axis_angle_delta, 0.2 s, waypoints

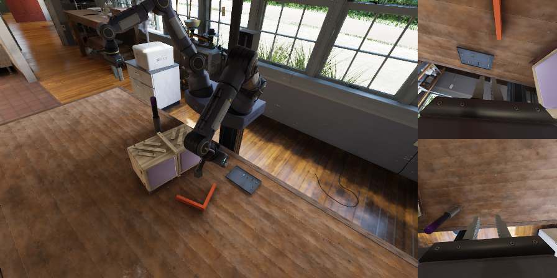R 452 -400 291, 0 0 -100, 0 -100 0, 36. L 440 325 135, -58 13 -80, 2 -99 -17, 13. Base. Camera 900 605 725, -59 -47 -65, -65 76 5

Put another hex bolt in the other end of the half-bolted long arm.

right position: 0.0 0.0 0.0
left position: -2.6 3.2 -3.6; rotation: -0.29 0.93 -0.23 10.9
base: 0.0 0.0 0.0
